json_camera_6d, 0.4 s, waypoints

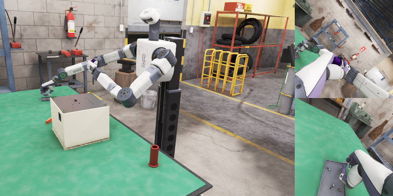R -807 -15 1869, -16 97 17, -98 -13 -15, 0, tips 18 39 106, 19 52 108, 7 43 68, -10 41 61, -21 40 55. L -377 -271 1759, 23 -39 89, 96 24 -15, 0, tips 35 -63 103, 20 -37 69, 6 -36 69, -9 -32 65, -21 -30 63. Base. Camera 655, 5 -94 -32
{"right": {"position": [-0.807, -0.015, 1.869], "rotation": [0.127, 0.193, -0.973, -0.980, -0.130, -0.154], "gripper": 0.000, "thumb": [0.018, 0.039, 0.106], "index": [0.019, 0.052, 0.108], "middle": [0.007, 0.043, 0.068], "ring": [-0.010, 0.041, 0.061], "little": [-0.021, 0.040, 0.055]}, "left": {"position": [-0.377, -0.271, 1.759], "rotation": [0.161, -0.888, -0.431, 0.959, 0.245, -0.146], "gripper": 0.000, "thumb": [0.035, -0.063, 0.103], "index": [0.020, -0.037, 0.069], "middle": [0.006, -0.036, 0.069], "ring": [-0.009, -0.032, 0.065], "little": [-0.021, -0.030, 0.063]}, "base": [0.000, 0.000, 0.000]}

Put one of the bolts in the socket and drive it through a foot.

{"right": {"position": [-0.807, -0.015, 1.869], "rotation": [0.123, 0.197, -0.973, -0.981, -0.127, -0.150], "gripper": 0.000, "thumb": [0.018, 0.041, 0.105], "index": [0.020, 0.050, 0.107], "middle": [0.006, 0.043, 0.069], "ring": [-0.010, 0.041, 0.061], "little": [-0.021, 0.040, 0.055]}, "left": {"position": [-0.377, -0.271, 1.759], "rotation": [0.161, -0.888, -0.430, 0.958, 0.245, -0.147], "gripper": 0.000, "thumb": [0.034, -0.065, 0.102], "index": [0.021, -0.046, 0.060], "middle": [0.005, -0.046, 0.057], "ring": [-0.009, -0.042, 0.050], "little": [-0.022, -0.041, 0.044]}, "base": [0.000, 0.000, 0.000]}
